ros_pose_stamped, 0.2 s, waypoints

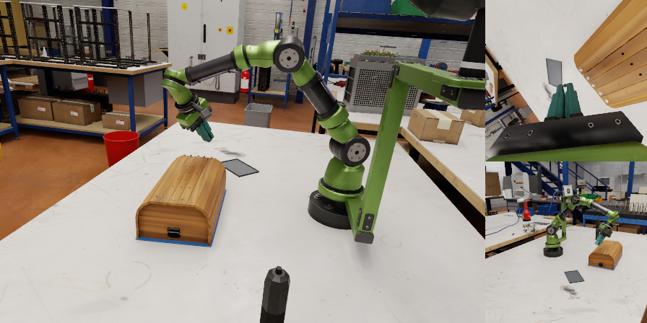R 424 -51 184, -30 -49 -82, 41 71 -58, 6. Camera 163 890 493, 14 -92 -37, -98 -18 7
pose: {position: {x: 0.4238, y: -0.0508, z: 0.1840}, orientation: {x: -0.249, y: -0.920, z: 0.290, w: 0.087}}
gripper: {position: 0.0061}

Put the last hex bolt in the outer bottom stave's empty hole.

pose: {position: {x: 0.4280, y: -0.0003, z: 0.1917}, orientation: {x: -0.127, y: -0.948, z: 0.274, w: 0.101}}
gripper: {position: 0.0001}
